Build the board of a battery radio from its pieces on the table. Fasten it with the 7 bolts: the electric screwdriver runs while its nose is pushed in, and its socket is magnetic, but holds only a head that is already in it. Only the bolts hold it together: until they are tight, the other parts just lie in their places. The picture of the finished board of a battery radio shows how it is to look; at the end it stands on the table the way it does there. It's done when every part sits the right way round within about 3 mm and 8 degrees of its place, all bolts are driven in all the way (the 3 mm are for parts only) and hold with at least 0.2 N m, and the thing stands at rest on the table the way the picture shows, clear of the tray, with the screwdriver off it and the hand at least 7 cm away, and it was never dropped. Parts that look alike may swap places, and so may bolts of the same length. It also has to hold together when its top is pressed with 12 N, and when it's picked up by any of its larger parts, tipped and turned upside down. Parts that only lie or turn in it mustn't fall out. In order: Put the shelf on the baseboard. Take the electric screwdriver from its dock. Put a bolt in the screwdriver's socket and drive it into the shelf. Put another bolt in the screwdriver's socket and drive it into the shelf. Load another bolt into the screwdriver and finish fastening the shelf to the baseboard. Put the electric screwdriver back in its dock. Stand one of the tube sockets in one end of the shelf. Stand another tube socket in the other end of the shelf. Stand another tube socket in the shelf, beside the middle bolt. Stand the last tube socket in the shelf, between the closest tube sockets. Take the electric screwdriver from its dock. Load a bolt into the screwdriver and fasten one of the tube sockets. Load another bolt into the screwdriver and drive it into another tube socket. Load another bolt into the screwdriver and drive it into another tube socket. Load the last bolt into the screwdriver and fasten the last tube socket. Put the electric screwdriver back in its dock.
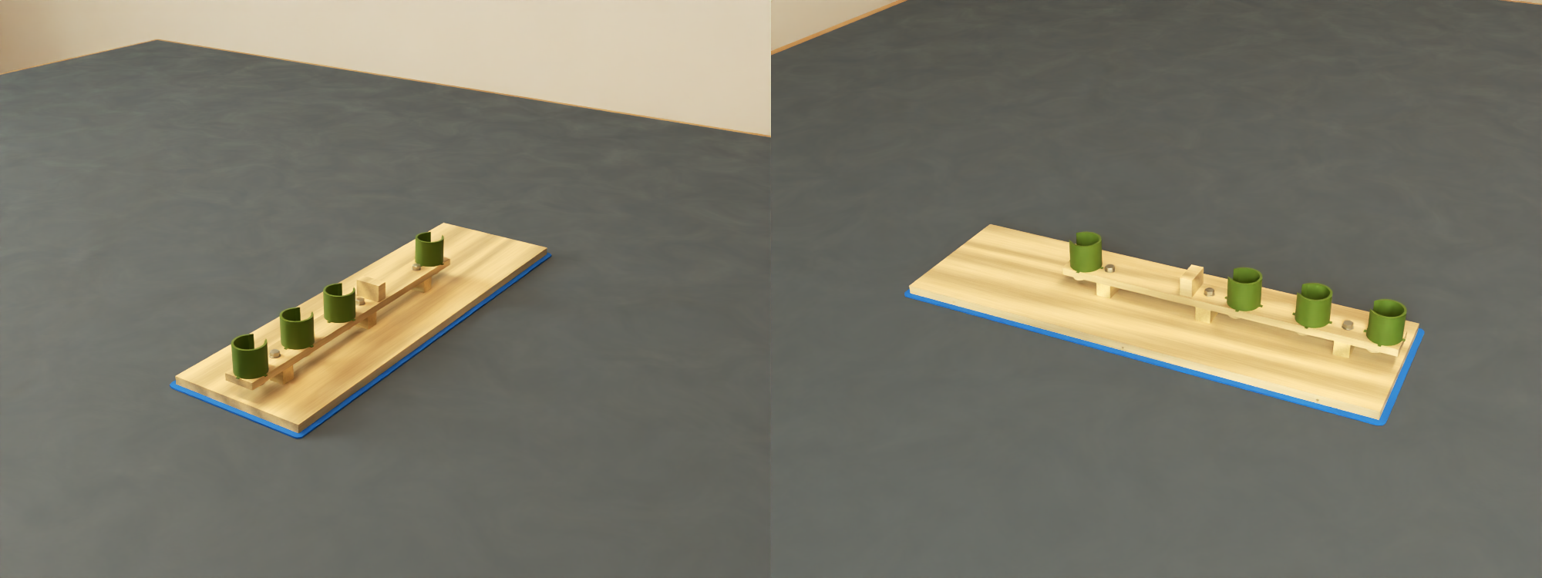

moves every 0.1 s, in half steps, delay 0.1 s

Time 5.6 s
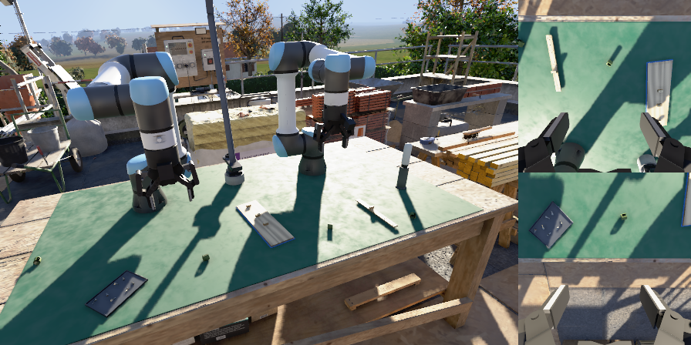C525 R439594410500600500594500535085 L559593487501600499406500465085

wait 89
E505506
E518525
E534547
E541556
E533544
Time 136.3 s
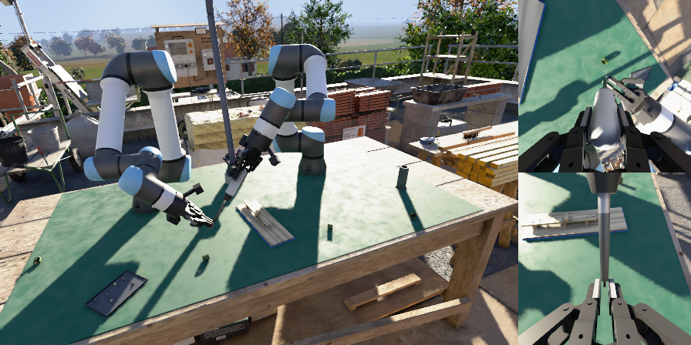C525 R450639452564572525536500407009 L477603462446582479458452423032

R474498490499502502503 L507492503
R465498485502504505505 L511484504
R460502481505508510500 L516474508501502498500
R454508474508516518500 L518476515500504494500
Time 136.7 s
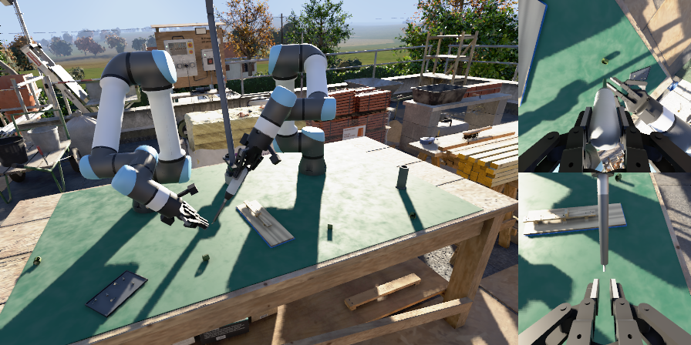C525 R444639449563574524534502406008 L479601463447582479457452423032

R442514467511524528500 L519482529500508489500
R431518461513530535500 L516492542501516481500
R421522453511538538500 L518502560500524470500
R416522451510544542500 L518510577501532462500
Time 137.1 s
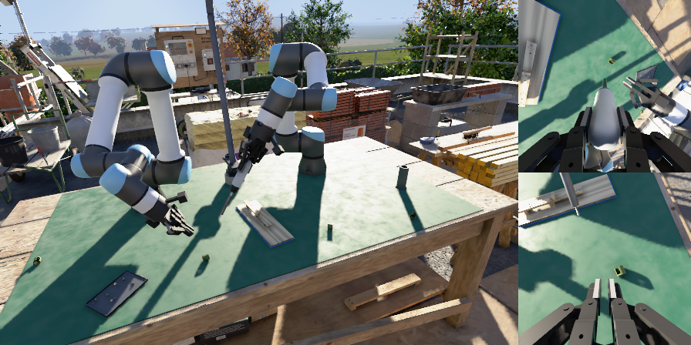C525 R431642442551584519513515402009 L483598470455588483445458427032

R414522451510546542500 L518510588502540456500
R416520451506548541500 L519512591504544455500
R414520451502552541500 L519518586505542457500
R416520451500552540500 L518524573505536463500
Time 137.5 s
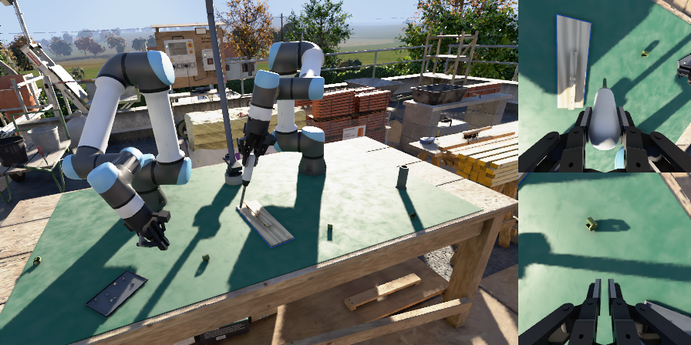C525 R415646432532594512479520404009 L487601487478597493420478444032

R420524451499550538500 L513532556504530472500
R427530456496546533500 L507538537505522481500
R442536466495538526500 L504540518504510491500
R459536474495528519500 L501536509501504496500
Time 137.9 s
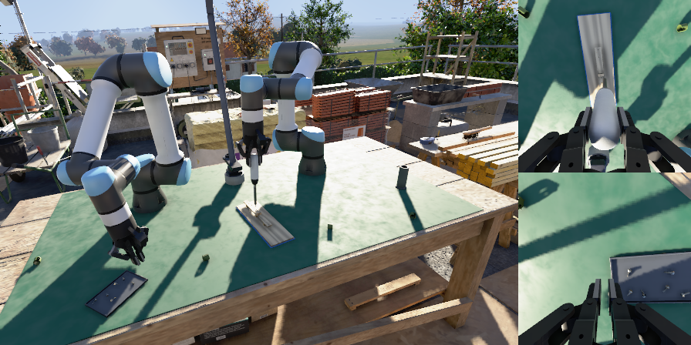C525 R398651422510599505442509419009 L490607499499600498407498463032

R474528484495518513500 L501522503
R486516493497510507500 L500512500
hold
R500502500
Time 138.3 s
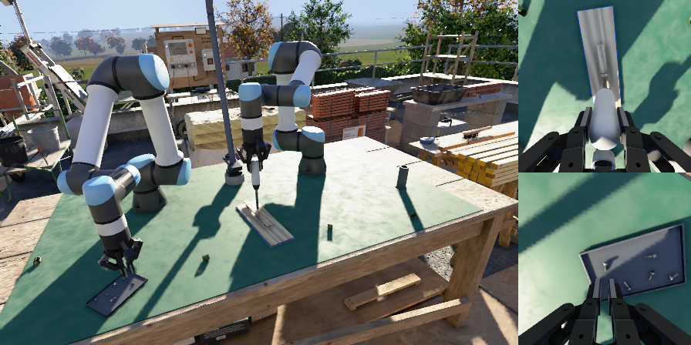C525 R391657418500600501430501429009 L490613500500600499406500465032

R500502500497500501500
hold
R500500500
hold
